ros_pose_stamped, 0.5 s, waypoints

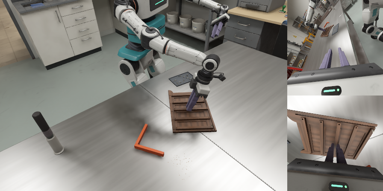R 554 -414 35, -24 -16 -96, 54 -84 1, 11. L 439 282 124, 10 -91 -41, -77 19 -61, 27. Base. Camera 798 -1084 703, -48 61 -64, 82 56 -8
right_pose: {position: {x: 0.5539, y: -0.4138, z: 0.0353}, orientation: {x: 0.950, y: 0.278, z: -0.138, w: 0.044}}
right_gripper: {position: 0.0106}
left_pose: {position: {x: 0.4389, y: 0.2819, z: 0.1237}, orientation: {x: 0.384, y: -0.745, z: 0.510, w: 0.193}}
left_gripper: {position: 0.0269}
base: {forward: 0.0000, left: 0.0000, turn_left: 0.000}

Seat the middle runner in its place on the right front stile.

right_pose: {position: {x: 0.5523, y: -0.4146, z: 0.0319}, orientation: {x: 0.951, y: 0.278, z: -0.130, w: 0.043}}
right_gripper: {position: 0.0000}
left_pose: {position: {x: 0.4391, y: 0.2818, z: 0.1237}, orientation: {x: 0.384, y: -0.746, z: 0.509, w: 0.193}}
